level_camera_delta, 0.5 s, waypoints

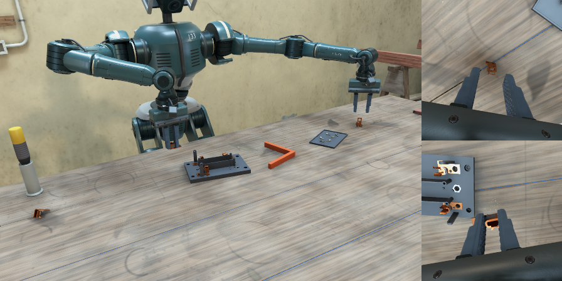R -148 418 956, 0 100 0, -86 0 -50, 18. L 584 450 1277, 1 100 -1, -93 1 37, 34. Base. Camera 529, -2 40 92, 100 6 0

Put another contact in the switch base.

R668518527500530500490 L500500500 B500500500
